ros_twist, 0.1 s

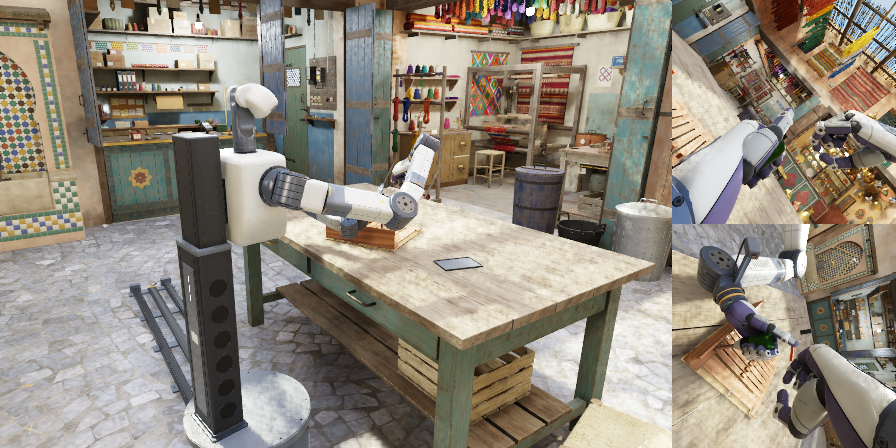R 658 -140 243, 47 17 -86, -34 94 0, 1, tips 17 35 106, 18 59 108, 6 43 74, -10 40 66, -21 39 60. L 630 -119 193, 71 -67 23, -64 -75 -19, 0, tips 68 -94 79, 21 -44 87, 5 -35 77, -11 -32 72, -28 -42 76. Base. Camera -670 -1299 609, 62 73 -28, 76 -64 -1

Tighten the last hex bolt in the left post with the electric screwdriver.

right_twist: {linear: {x: 0.000, y: 0.000, z: 0.000}, angular: {x: 0.00, y: 0.00, z: 0.00}}
right_gripper: {position: 0.001}
right_thumb: {thumb_x: 0.000, thumb_y: 0.000, thumb_z: 0.000}
right_index: {index_x: 0.000, index_y: 0.000, index_z: 0.000}
right_middle: {middle_x: 0.000, middle_y: 0.000, middle_z: 0.000}
right_ring: {ring_x: 0.000, ring_y: 0.000, ring_z: 0.000}
right_little: {little_x: 0.000, little_y: 0.000, little_z: 0.000}
left_twist: {linear: {x: 0.005, y: -0.003, z: 0.022}, angular: {x: 0.00, y: 0.00, z: 0.00}}
left_gripper: {position: 0.000}
left_thumb: {thumb_x: 0.000, thumb_y: 0.000, thumb_z: 0.000}
left_index: {index_x: 0.000, index_y: 0.000, index_z: 0.000}
left_middle: {middle_x: 0.000, middle_y: 0.000, middle_z: 0.000}
left_ring: {ring_x: 0.000, ring_y: 0.000, ring_z: 0.000}
left_little: {little_x: 0.000, little_y: 0.000, little_z: 0.000}
cmd_vel: {linear: {x: 0.000, y: 0.000}, angular: {z: 0.00}}
